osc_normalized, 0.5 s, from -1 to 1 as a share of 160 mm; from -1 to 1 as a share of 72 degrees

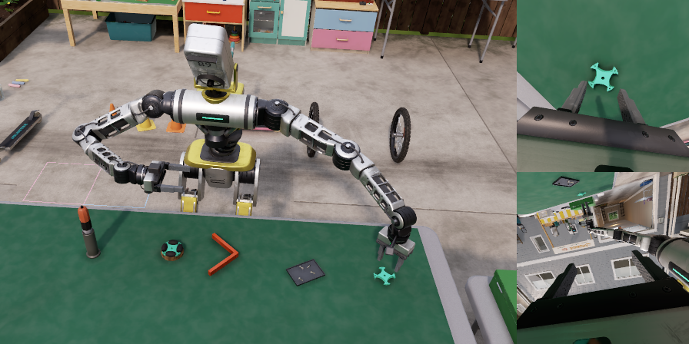R 311 -69 263, 0 100 0, -100 0 0, 100. L 427 650 80, 0 0 -100, -62 -78 0, 56. Base. Camera 1525 248 1286, -78 -4 -62, -9 99 5

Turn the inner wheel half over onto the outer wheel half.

[-0.001, 0.002, -0.185, 0.000, 0.000, 0.000, -0.82, 0.001, -0.002, -0.186, 0.000, 0.000, 0.000, -0.03, 0.000, 0.000, 0.000]
